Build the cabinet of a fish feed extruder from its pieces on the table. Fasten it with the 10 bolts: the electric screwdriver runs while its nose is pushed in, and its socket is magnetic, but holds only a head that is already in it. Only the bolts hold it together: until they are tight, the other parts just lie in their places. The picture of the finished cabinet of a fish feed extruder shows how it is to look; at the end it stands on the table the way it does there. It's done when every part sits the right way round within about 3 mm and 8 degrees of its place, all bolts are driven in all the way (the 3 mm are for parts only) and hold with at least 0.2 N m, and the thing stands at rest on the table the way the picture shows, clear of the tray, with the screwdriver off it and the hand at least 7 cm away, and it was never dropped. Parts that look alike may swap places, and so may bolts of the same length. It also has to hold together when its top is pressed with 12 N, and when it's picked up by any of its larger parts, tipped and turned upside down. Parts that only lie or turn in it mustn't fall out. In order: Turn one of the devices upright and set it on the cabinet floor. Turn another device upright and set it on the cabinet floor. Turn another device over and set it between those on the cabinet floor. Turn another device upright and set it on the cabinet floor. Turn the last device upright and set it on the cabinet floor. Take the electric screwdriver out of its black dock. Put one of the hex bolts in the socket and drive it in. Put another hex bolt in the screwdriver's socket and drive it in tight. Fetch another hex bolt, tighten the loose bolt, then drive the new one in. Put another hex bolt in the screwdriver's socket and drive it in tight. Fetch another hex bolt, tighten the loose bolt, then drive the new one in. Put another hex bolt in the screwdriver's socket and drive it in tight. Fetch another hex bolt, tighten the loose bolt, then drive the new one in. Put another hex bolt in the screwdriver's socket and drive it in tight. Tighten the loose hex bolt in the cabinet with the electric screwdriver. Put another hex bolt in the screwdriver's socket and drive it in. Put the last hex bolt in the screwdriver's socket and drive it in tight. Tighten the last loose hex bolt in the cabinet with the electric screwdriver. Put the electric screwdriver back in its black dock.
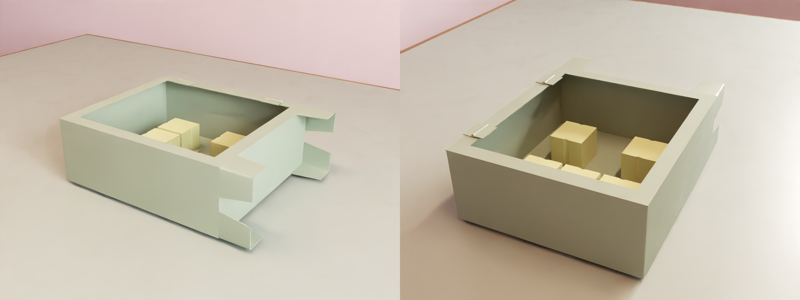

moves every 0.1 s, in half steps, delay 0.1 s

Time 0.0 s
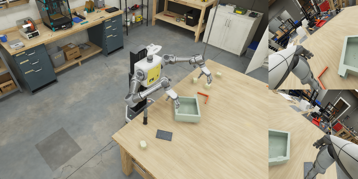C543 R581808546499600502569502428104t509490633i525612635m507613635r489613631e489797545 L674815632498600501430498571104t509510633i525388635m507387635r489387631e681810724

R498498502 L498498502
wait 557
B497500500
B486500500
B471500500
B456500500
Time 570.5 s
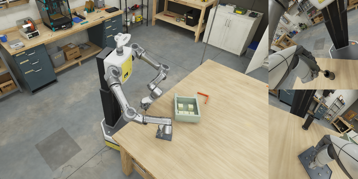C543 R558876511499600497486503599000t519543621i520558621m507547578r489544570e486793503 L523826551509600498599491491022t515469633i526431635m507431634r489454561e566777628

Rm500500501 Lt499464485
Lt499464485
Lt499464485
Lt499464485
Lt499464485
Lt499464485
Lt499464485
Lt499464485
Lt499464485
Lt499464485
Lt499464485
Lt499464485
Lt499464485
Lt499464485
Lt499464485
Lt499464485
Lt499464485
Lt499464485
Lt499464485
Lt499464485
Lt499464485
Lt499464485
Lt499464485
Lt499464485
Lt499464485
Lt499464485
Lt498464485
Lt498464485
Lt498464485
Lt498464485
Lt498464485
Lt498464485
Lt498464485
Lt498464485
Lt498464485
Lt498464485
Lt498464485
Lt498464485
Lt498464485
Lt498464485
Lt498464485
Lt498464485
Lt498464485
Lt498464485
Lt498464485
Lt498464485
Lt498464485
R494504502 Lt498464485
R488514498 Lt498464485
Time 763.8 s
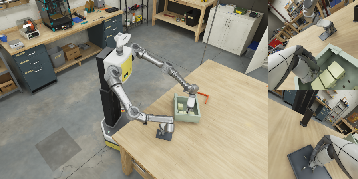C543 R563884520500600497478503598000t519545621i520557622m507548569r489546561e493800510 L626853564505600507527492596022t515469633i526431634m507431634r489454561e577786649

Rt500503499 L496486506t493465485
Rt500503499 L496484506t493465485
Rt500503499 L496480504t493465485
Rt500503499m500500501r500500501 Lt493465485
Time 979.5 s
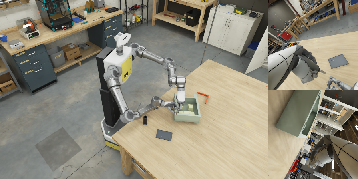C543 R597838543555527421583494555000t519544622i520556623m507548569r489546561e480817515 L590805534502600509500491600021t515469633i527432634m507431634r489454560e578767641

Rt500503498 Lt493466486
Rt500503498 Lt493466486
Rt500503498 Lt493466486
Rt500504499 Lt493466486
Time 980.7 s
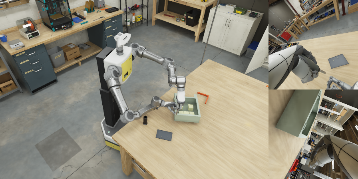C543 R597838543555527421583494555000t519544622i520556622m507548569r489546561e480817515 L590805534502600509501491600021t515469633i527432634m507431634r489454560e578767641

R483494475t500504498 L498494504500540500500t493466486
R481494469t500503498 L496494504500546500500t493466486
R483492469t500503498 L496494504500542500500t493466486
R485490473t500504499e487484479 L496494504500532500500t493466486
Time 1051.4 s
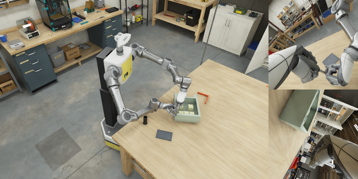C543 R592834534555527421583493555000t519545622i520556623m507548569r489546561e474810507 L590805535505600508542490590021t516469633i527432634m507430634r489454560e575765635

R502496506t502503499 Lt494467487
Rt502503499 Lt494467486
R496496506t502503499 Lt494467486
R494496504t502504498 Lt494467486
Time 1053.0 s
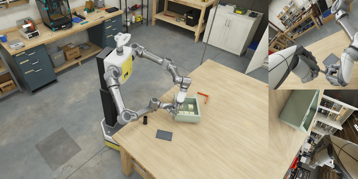C543 R592834534555527421583493555000t519544622i520556623m507548569r489546561e475810507 L590805535505600508542490590021t516469633i527432634m507430634r489454560e575764635

R500496504t502505498 Lt494467486
Rt502505498 Lt494467486
Rt502505498 Lt494467486
R498498502t502505498 Lt494467486
R500504502t502505498 Lt494467486
R500512502t502505498 Lt494467486
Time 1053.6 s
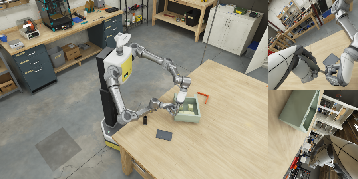C543 R592834534555527421583493555000t519545622i520556623m507548569r489546561e475810507 L590805535506600508542490590021t516469633i527432634m507430634r489454560e575764636

R498516504t502505498 Lt494467486
R498516504t502505498 Lt494467486
R498508502 Lt494467486
R498502502t500505498 Lt494467486
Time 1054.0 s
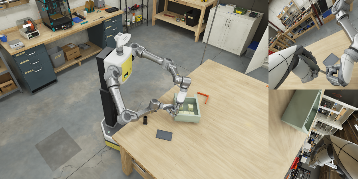C543 R592837534555527421583493555000t519545622i520556623m507548569r489546561e474812508 L590805535506600508542490590021t516469633i527432634m507430634r489454560e575765636

R498496504t500505498 Lt494467486
Rt500505498 Lt494467486
Rt500505498 Lt494467486
R500496502t500505498 Lt494467486
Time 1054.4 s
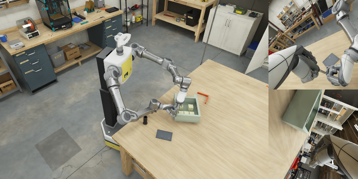C543 R592837534555527421583493555000t519545622i520556623m507548569r489546561e474812508 L590805535506600508542490590021t516469633i527432634m507430634r489454560e575765636

Rt500505498 Lt494467486
Rt500505498 Lt494467486
Rt500505498 Lt494467486
Rt500505498 Lt494467486
R502498510t500505498 Lt494467486
R507500518t500505498 Lt494467486
R515502529t500505498 Lt494467486
R520502539t500505498 Lt494467486
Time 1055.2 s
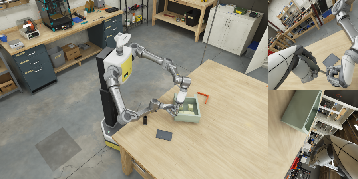C543 R593837535555527421583493555000t519545622i520556623m507548569r489546561e475813509 L590805535506600508542490590021t516469633i527432634m507430634r489454560e575765636

R518500539t500505498 Lt494467486
R513500533t500505498 Lt494467486
R505498518t500505498 Lt494467486
Rt500505498 Lt494467486
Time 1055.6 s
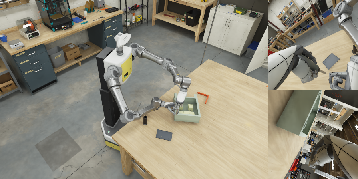C543 R597838542555527421583493555000t519545622i520556623m507548569r489546561e480816514 L590805536506600508542490590021t516469633i527432634m507430634r489454560e575765636

Rt500505498 Lt494467486
Rt500505498 Lt494467486
R500498504t500505498 Lt494467486
Rt500505498 Lt494467486
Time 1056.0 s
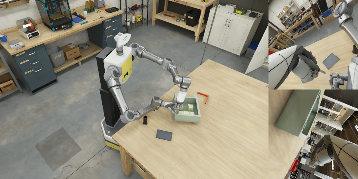C543 R597838543555527421583493555000t519545622i520556623m507548569r489546561e481816514 L590805535506600508542490590021t516469633i527432634m507430634r489454560e575765635

Rt500505498 Lt494467486
Rt500505498 Lt494467486
Rt500505498 Lt494467486
Rt500505498 Lt494467486
Rt500505498 Lt494467486
Rt500505498 Lt494467486
Rt500505498 Lt494467486
Rt500505498 Lt494467486
Rt500505498 Lt494467486
Rt500505498 Lt494467486
Rt500505498 Lt494467486i497513496
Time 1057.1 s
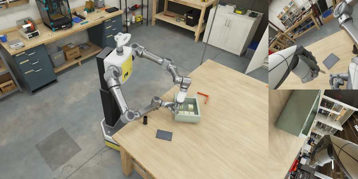C543 R597838543555527421583493555000t519545622i520556623m507548569r489546561e481816514 L590805535506600508542490590021t516469633i527432634m507430634r489454560e575765636

Rt500505498 Lt494467486
Rt500505498 Lt494467486
Rt500505498 Lt494467486
Rt500505498 Lt494467486
Rt500505498 Lt494467486
Rt500505498 Lt494467486
Rt500505498 Lt494467486
Rt500505498 Lt494467486
Rt500505498 Lt494467486
Rt500505498 Lt494467486
Rt500505498 Lt494467486
Rt500505498 Lt494467486
Rt500505498 Lt494467486
Rt500505498 Lt494467486
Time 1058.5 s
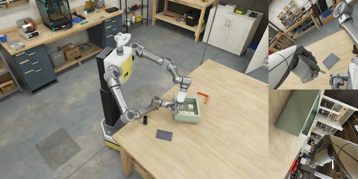C543 R597838543555527421583493555000t519545622i520556623m507548569r489546561e481816514 L590805535506600508542490590021t516469633i527432634m507430634r489454560e575765636

Rt500505498 Lt494467486
Rt500505498 Lt494467486
Rt500505498 Lt494467486
Rt500505498 Lt494467486
Rt500505498 Lt494467486
Rt500505498 Lt494467486
Rt500505498 Lt494467486
Rt500505498 Lt494467486
Rt500505498 Lt494467486
Rt500505498 Lt494467486
Rt500505498 Lt494467486
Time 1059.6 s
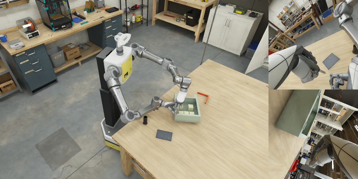C543 R597838543555527421583493555000t519545622i520556623m507548569r489546561e481816514 L590805535506600508542490590021t516469633i527432634m507430634r489454560e575765636

Rt500505498 Lt494467486i497513495
Rt500505498 Lt494467486
Rt500505498 Lt494467486
Rt500505498 Lt494467486
Rt500505498 Lt494467486
Rt500505498 Lt494467486
Rt500505498 Lt494467486
Rt500505498 Lt494467486
Rt500505498 Lt494467486
Rt500505498 Lt494467486
Rt500505498 Lt494467486
Rt500505498 Lt494467486
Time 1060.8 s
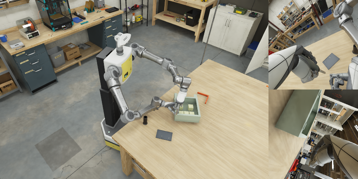C543 R597838543555527421583493555000t519545622i520556623m507548569r489546561e481816514 L590805535506600508542490590021t516469633i527432634m507430634r489454560e575765636

Rt500505498 Lt494467486
Rt500505498 Lt494467486
Rt500505498 Lt494467486
Rt500505498 Lt494467486
Rt500505498 Lt494467486
Rt500505498 Lt494467486
Rt500505498 Lt494467486
Rt500505498 Lt494467486
Rt500505498 Lt494467486
Rt500505498 Lt494467486
Rt500505498 Lt494467486
Rt500505498 Lt494467486
Rt500505498 Lt494467486
Rt500505498 Lt494467486
Rt500505498 Lt494467486
Rt500505498 Lt494467486
Rt500505498 Lt494467486
Rt500505498 Lt494467486
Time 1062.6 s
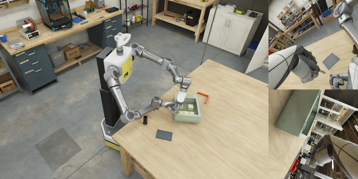C543 R597838543555527421583493555000t519545622i520556623m507548569r489546561e481816514 L590805535506600508542490590021t516469633i527432634m507430634r489454560e575765636

Rt500505498 Lt494467486
Rt500505498 Lt494467486
Rt500505498 Lt494467486
Rt500505498 Lt493467486
Rt500505498 Lt493467486
Rt500505498 Lt493467486
Rt500505498 Lt493466486
Rt500505498 Lt493466486
Rt500505498 Lt493467486
Rt500505498 Lt493467486
Rt500505498 Lt493467486
Rt500505498 Lt493466486
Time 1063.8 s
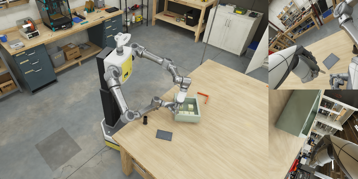C543 R597838543555527421583493555000t519545622i520556623m507548569r489546561e481816514 L590805535506600508542490590021t516469633i527432634m507430634r489454560e575765636

Rt500505498 Lt493466486
Rt500505498 Lt493467486
Rt500505498 Lt493467486
Rt500505498 Lt493467486
Rt500505498 Lt493466486
Rt500505498 Lt493466486
Rt500505498 Lt493467486
Rt500505498 Lt493467486
Rt500505498 Lt493466486
Rt500505498 Lt493466486
Rt500505498 Lt493466486
Rt500505498 Lt493467486
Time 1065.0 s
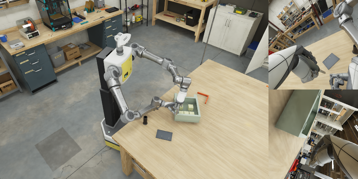C543 R597838543555527421583493555000t519545622i520556623m507548569r489546561e481816514 L590805535506600508542490590021t516469633i527432634m507430634r489454560e575765636

Rt500505498 Lt493467486
Rt500505498 Lt493466486
Rt500505498 Lt493466486
Rt500505498 Lt493466486
Rt500505498 Lt493466486
Rt500505498 Lt493466486
Rt500505498 Lt493466486
Rt500505498 Lt493466486
Rt500505498 Lt493466486
Rt500505498 Lt493466486
Rt500505498 Lt493466486
Rt500505498 Lt493466486
Rt500505498 Lt493466486
Rt500505498 Lt493466486
Rt500505498 Lt493466486
Rt500505498 Lt493466486
Rt500505498 Lt493466486
R496498500502502502500t500505498 L500492506t493466486
R490502498506504504500t500505498 L506486510t493466486
R484506489514508509500t500504498i500496498 L519478521500498500500t493466486
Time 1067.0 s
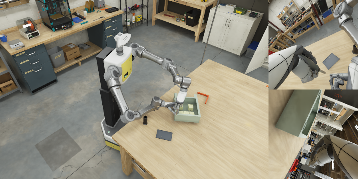C543 R597838543554527421584493555000t519545622i520556623m507548569r489546561e481816514 L590805536506600508542490590021t516469633i527432634m507430634r489454560e575765636

R479510481521514515500t500505498e494492490 L535474531498496500500t493466486
R473516471531518519500t500504498i500497498m500500501r500500501 L550476544498494500500t493466486
R467522465539522524500t500501499i500500499m500498504r500499505 L562484557500494502500t493466486
R462526460545526524500t499497500i499503501m500499508r500499506 L567494567500492502500t493466486
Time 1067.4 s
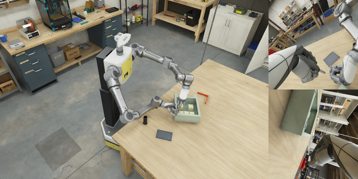C543 R593842538544544422588494546000t519545622i520556623m507548569r489546561e479815512 L597801541505600507540491591021t516469633i527432634m507430634r489454560e578763640

R460526456547528524500t499495500i499505501m500500505r500499506 L571506573498492502500t493466486
R462526456549528520500m500500503r500499505 L569518579500490500500t493466486
R462528456551526518500m500500502r500499504e473484479 L567524581500490500500t493466486
R460528454551526516500t500498500i500502500m500500502 L563526581500492500500t493466486
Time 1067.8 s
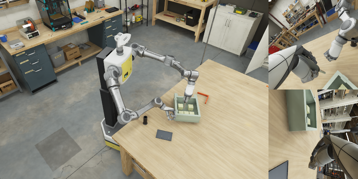C543 R585849529521574436596496527000t518541622i519560624m507547576r489544569e473814509 L611802554504600507534492594021t516469633i527432634m507430634r489454560e583765650

R458526450552526512500m500500502 L561526583500492500500t493466486
R456528450552528510500t500498500m499500502 L558526586500492500500t493466486e516512555
R456528452552528508500m499500502 L556526590500490500500t493466486
R458526456548524504500i500501500m500501502 L556526592502490500500t493466486
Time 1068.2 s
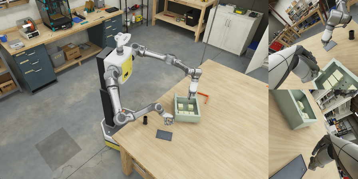C543 R575857519503594465600499508000t518539622i519562624m507546578r489544571e464811504 L624809571503600507529492595021t516469633i527432634m507430634r489454560e587769663

R464522462542520502500 L552528592502492500500t493466486
R473518471532516501500 L548528590502492500500t493466486
R483510479522512501500 L546528588502492498500t493466486
R488504490512508500500 L539532582502492498500t493466486
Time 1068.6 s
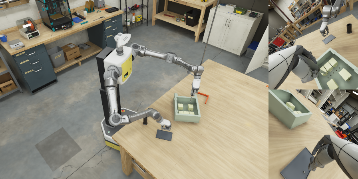C543 R568863512498600495600502493001t518538622i519563624m507547580r489544571e455810501 L636815589503600508522492597021t516469633i527432634m507430634r489454560e589773676

L529536567500494500500t493466486
L520546549500494500500t493466486e497516520
R500498502 L511554530t493466486
L503560518t493466486
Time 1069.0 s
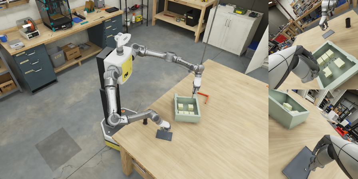C543 R566864511498600500599502489001t518538622i519563624m507547580r489544571e453809501 L643824603502600508518491598021t516469633i527432634m507430634r489454560e589777685

L498562510t493466486
L498558506t493466486
L496554502t493466486
L494548500t493466486
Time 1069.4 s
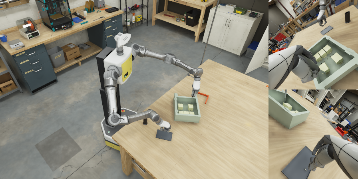C543 R567864511498600500599503489001t518538622i519563624m507547580r489544571e453809501 L644837605502600509517491598021t516469633i527432634m507430634r489454560e587783685

L494538500t493466486
L496528500t493466486
L498516500t493466486
L498508502t493466486
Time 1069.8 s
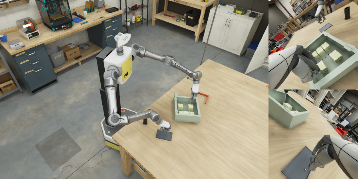C543 R567864511498600500599502489001t518538622i519563624m507547580r489544571e453809501 L643846605502600509517491598021t516469633i527432634m507430634r489454560e586787683

Lt493466486
Lt493466486
Lt493466486
Lt493466486
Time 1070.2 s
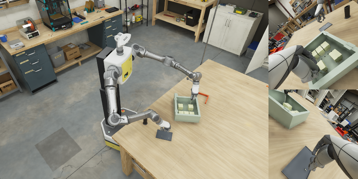C543 R567864511498600500599502489001t518538622i519563624m507547580r489544571e453809501 L644848605503600509517491598021t516469633i527432634m507430634r489454560e585788682

Lt493466486
Lt493466486
Lt493466486
Lt493466486
Lt493466486
Lt493466486
Lt493466486
Lt493466486
Lt493466486
Lt493466486
Lt493466486
Lt493466486
Lt493466486
Lt493466486
Lt493466486
Lt493466486
Lt493466486
Lt493466486
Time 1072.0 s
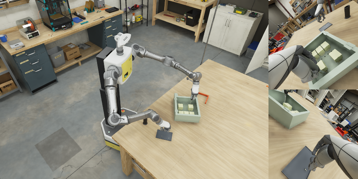C543 R567864511498600500599502489001t518538622i519563624m507547580r489544571e453809501 L644848605503600509517491598021t516469633i527432634m507430634r489454560e585788682

Lt493466486
Lt493466486
Lt493466486
Lt493466486
Lt493466486
Lt493466486
Lt493466486
Lt493466486
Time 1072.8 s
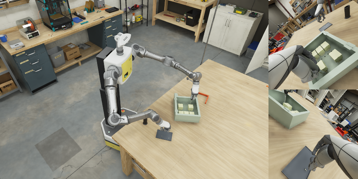C543 R567864511498600500599502489001t518538622i519563624m507547580r489544571e453809501 L644848605503600509517491598021t516469633i527432634m507430634r489454560e585788682

Lt493466486
Lt493466486
Lt493466486
Lt493466486
Lt493466486
Lt493466486
Lt493466486
Lt493466486
Lt493466486
Lt493466486
Lt493466486
Lt493466486
Lt493466486
Lt493466486
Lt493466486
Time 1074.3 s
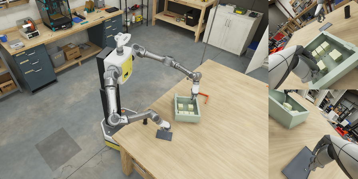C543 R567864511498600500599502489001t518538622i519563624m507547580r489544571e453809501 L644848605503600509517491598021t516469633i527432634m507430634r489454560e585788682

Lt493466486
Lt493466486
Lt493466486
Lt493466486
Lt493466486
Lt493466486
Lt493466486
L496498498t493466486
L494504494t493466486
L494508492t493466486
L494508494t493466486
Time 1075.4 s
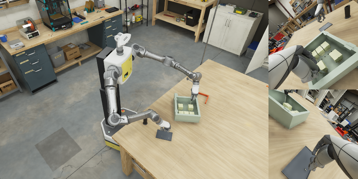C543 R567864511498600500599502489001t518538622i519563624m507547580r489544571e453809501 L643848604503600509517491598021t516469633i527432634m507430634r489454560e585788682

L494506498t493466486
L496502500t493466486
L498500502t493466486
Lt493466486
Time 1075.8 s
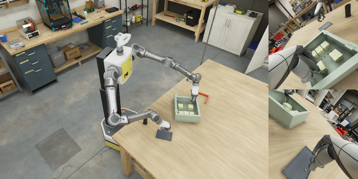C543 R567864511498600500599502489001t518538622i519563624m507547580r489544571e453809501 L643851603503600509517491598021t516469633i527432634m507430634r489454560e585789680

L498496504t493466486
Lt493466486
L496496504t493466486
L494496504t493466486
L494496502t493466486
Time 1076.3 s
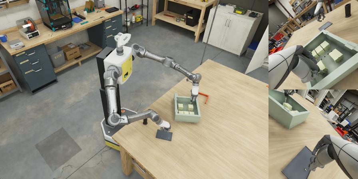C543 R567864511498600500599502489001t518538622i519563624m507547580r489544571e453809501 L643851603503600509517491598021t516469633i527432634m507430634r489454560e585789680

L496496500t493466486
L496498498t493466486
Lt493466486
L498496500t493466486
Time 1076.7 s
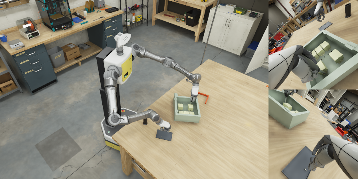C543 R567864511498600500599502489001t518538622i519563624m507547580r489544571e453809501 L643851602503600509517491598021t516469633i527432634m507430634r489454560e585789680

Lt493466486
L500496502t493466486
L500496504t493466486
L500496506t493466486
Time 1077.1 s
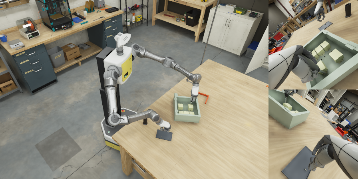C543 R567864511498600500599502489001t518538622i519563624m507547580r489544571e453809501 L643851602503600509517490598021t516469633i527432634m507430634r489454560e585789679

L498496506t493466486
L496498506t493466486
L494498504t493466486
L496498502t493466486
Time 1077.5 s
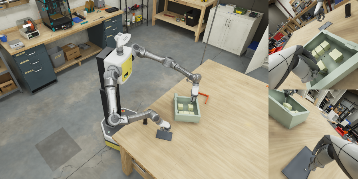C543 R567864511498600500599502489001t518538622i519563624m507547580r489544571e453809501 L643852603503600509517491598021t516468633i527432634m507430634r489454560e585789680

L496498500t493466486
L498498500t493466486
Lt493466486
Lt493466486
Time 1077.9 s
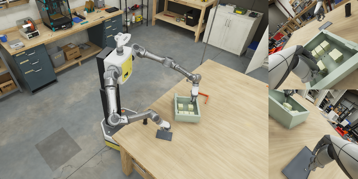C543 R567864511498600500599502489001t518538622i519563624m507547580r489544571e453809501 L643852603503600509517491598021t516469633i527432634m507430634r489454560e585790680

L496496502t493466486
Lt493466486
Lt493466486
Lt493466486
Lt493466486
L498498502t493466486
L498502500t493466486
L496506500t493466486
L496510500t493466486
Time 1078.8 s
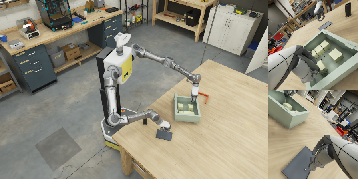C543 R566864511498600500599502489001t518538622i519563624m507547580r489544571e453809501 L643852602503600509517491598021t516469633i527432634m507430634r489454560e585790679

L496512502t493466486
L498512502t493466486
Lt493466486
Lt493466486
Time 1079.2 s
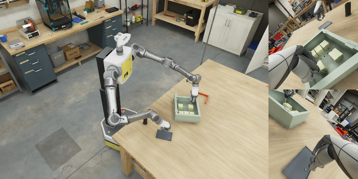C543 R566864511498600500599502489001t518538622i519563624m507547580r489544571e453809501 L643853602503600509517490598021t515469633i527433634m507431633r489454560e584790678

L496510504t493466486m499518491
Lt493466486
Lt493466486
Lt493466486
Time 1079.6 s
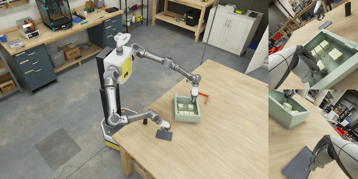C543 R566864511498600500599502489001t518538622i519563624m507547580r489544571e453809501 L643853602503600509517490598021t515469633i527433634m506431633r489454560e584790678

L498510502t493466486
Lt493466486
Lt493466486
L496510504t493466486
